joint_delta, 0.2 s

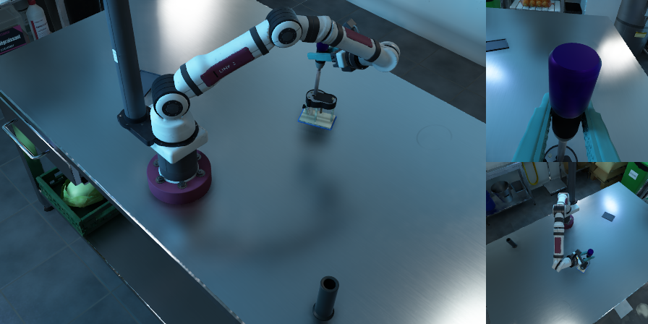R joints 33 53 66 11 121 9, 454 -65 224, 8 89 -45, 100 -9 0, 29. Camera -563 -808 1102, 48 49 -73, 72 -70 1

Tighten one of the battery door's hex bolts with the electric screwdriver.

R498498499498491508471
